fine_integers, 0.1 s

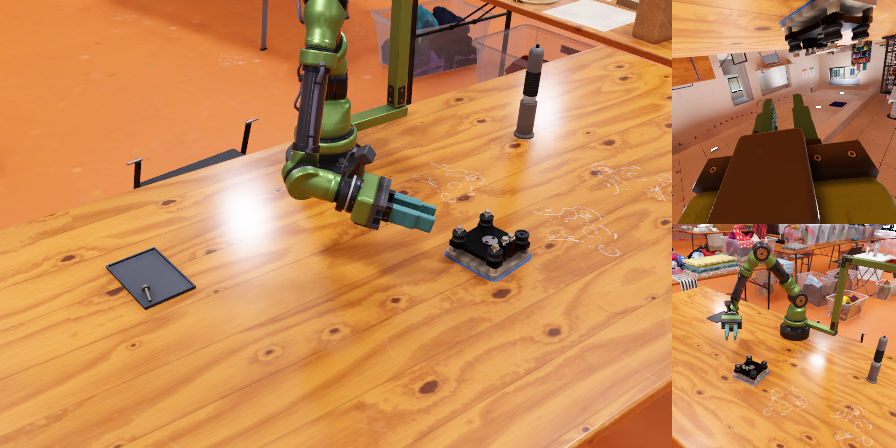R 402 -78 121, 69 68 -25, -71 71 -2, 25. Camera 1199 -852 815, -68 50 -54, 59 81 1
40239,-7799,12086,-7259,17089,5334,2452

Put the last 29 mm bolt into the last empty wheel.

39796,-13017,12128,-6365,17728,4469,2160
